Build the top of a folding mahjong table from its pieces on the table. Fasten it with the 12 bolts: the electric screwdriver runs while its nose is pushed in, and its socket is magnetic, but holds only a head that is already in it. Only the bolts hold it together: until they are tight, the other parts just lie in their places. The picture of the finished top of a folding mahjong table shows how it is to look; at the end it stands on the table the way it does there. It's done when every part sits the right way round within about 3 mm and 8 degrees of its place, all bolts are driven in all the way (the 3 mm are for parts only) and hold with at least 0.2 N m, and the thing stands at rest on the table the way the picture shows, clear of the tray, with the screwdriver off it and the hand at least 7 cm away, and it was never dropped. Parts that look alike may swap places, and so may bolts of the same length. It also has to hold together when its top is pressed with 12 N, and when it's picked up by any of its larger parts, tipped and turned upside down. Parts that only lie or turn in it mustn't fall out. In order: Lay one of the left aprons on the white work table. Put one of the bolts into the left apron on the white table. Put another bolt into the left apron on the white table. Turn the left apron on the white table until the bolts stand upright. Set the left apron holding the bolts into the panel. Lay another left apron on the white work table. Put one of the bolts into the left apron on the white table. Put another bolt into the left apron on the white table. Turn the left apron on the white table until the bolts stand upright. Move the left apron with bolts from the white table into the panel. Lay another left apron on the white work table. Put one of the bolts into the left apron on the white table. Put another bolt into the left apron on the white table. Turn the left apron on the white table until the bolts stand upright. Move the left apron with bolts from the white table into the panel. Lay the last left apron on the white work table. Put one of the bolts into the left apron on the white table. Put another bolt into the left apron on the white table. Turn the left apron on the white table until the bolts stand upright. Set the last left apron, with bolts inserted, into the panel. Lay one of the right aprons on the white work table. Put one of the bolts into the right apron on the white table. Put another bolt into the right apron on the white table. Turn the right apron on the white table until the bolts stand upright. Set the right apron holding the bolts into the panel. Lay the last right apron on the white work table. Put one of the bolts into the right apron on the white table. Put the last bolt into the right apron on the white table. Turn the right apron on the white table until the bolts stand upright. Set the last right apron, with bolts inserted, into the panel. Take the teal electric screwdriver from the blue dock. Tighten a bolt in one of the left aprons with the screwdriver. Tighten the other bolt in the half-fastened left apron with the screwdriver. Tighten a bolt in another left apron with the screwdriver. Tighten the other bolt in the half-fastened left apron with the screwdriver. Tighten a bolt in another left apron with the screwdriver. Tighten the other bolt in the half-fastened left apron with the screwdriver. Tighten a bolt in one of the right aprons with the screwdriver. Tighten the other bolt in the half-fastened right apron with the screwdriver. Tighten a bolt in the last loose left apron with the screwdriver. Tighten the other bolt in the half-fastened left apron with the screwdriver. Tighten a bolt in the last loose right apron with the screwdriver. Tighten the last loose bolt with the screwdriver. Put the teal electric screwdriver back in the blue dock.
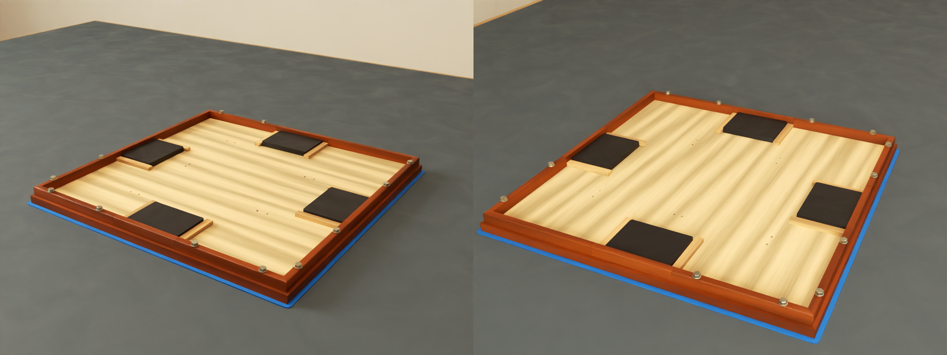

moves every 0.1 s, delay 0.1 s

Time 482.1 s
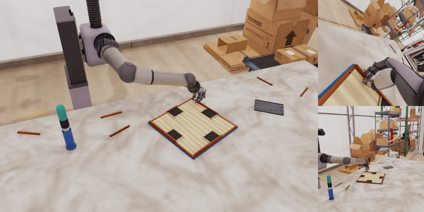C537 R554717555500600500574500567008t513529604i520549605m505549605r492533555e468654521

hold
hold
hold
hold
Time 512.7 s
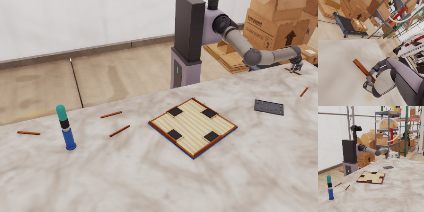C537 R709717629499600502581500559000t515530590i515549591m505538553r491536546e623667583

R503499504500520500500
R503500505500522500500
R503500504500523500500
R503500505500523500500
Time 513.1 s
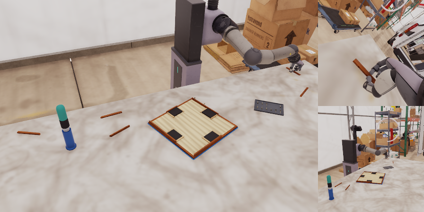C537 R709717630499600502592500540000t515530590i515549591m505538553r491536546e624666583

R503499505499523500500
R503499505499524500500
R503499505500524499500
R503499504500524499500
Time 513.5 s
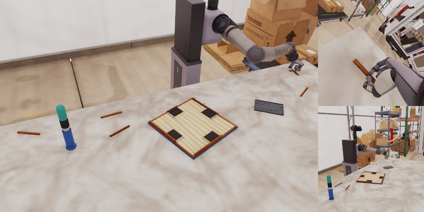C537 R710717631499600501599501513000t515530590i515549591m505538553r491536546e627662583

R503499504500523499500
R503499505500523500500
R503499505500523500500
R503499505500523500500
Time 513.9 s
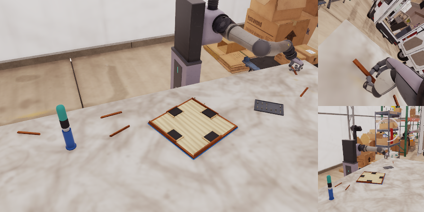C537 R711718633500600501599501485000t515530590i515549591m505538553r491536546e634653586

R503499505500523500500
R503499505500523500500
R503499505500523500500
R502499504500523500500
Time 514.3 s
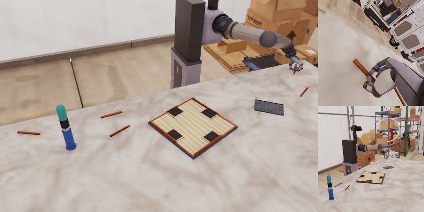C537 R712718634499600501590501455000t515530590i515549591m505538553r491536546e645642594

R503499504500523500500
R502499505500523500500
R503499505500523500500
R503499505500523500500
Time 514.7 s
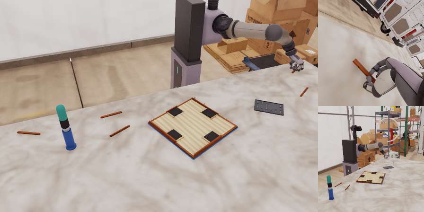C537 R713718635500600501574501432000t515530590i515549591m505538553r491536546e651638602

R503499505500523500500
R502500504500523500500
R502499504500523500500
R503499504500523500500
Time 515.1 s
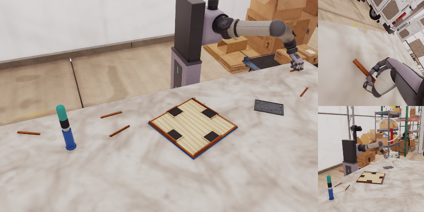C537 R714718637500600501555501416000t515530590i515549591m505538553r491536546e656637608

R503499505500523500500
R503499505500523500500
R502499505500523500500
R502499505500523500500
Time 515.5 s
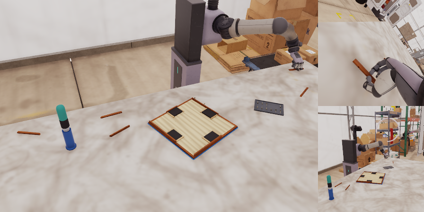C537 R715718638500600501530501405000t515530590i515549591m505538553r491536546e660636615

R502499505500523500500e510507517
R502500504500521500500
R501505503500516501500
R500509502500510500500
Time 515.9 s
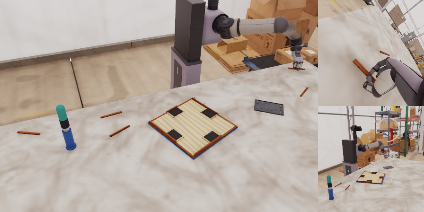C537 R716718640500600501503501400000t515530590i515549591m505538553r491536546e664638621

R500511501
R500509501
R500506500
R499504500
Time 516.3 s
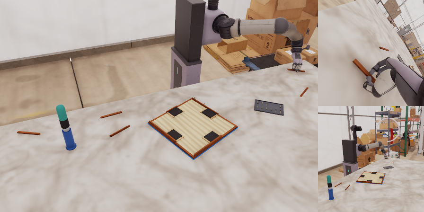C537 R717722640500600501494501400000t515530590i515549591m505538553r491536546e665641624

hold
Rt501504498i501495498
Rt500502499i500498499
Rt500499500i500501500
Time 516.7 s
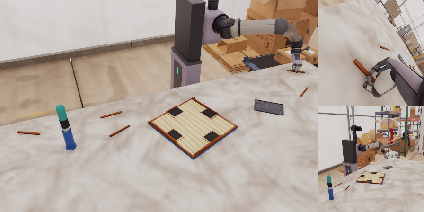C537 R717723640500600501494501400000t515530590i515549591m505538553r491536546e666641625

Rt500498500i500502500
Rt500498500i500502500
Rt500498500m500500501r500499501
Rt500497500i500503500m500499504r500499504
